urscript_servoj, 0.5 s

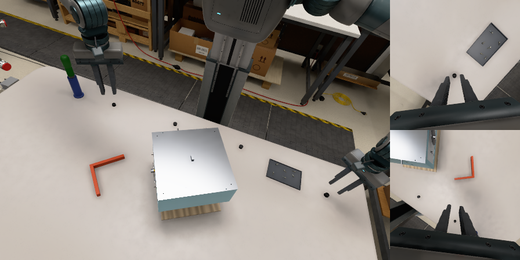R joints 85 65 -96 127 -98 83 32, 466 -331 277, -1 0 -100, 50 -86 0, 26. L joints 48 84 -85 105 74 -56 -19, 391 570 99, 0 -1 -100, -71 -71 1, 32. Torso joints 849. Base. Camera 932 75 805, -62 -11 -77, -32 94 13
servoj([1.4811, 1.1272, -1.6695, 2.2134, -1.7127, 1.4493, 0.5670]) # right
rq_move(204) # right
servoj([0.8309, 1.4684, -1.4806, 1.8395, 1.2991, -0.9761, -0.3329]) # left
rq_move(191) # left
set_torso([0.849])
set_base([0.000, 0.000, 0.0000])

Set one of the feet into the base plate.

servoj([1.4815, 1.1257, -1.6704, 2.2166, -1.7175, 1.4519, 0.5721]) # right
servoj([0.7774, 1.4316, -1.5045, 1.7623, 1.2792, -0.8935, -0.3532]) # left
set_base([0.000, 0.000, 0.0003])
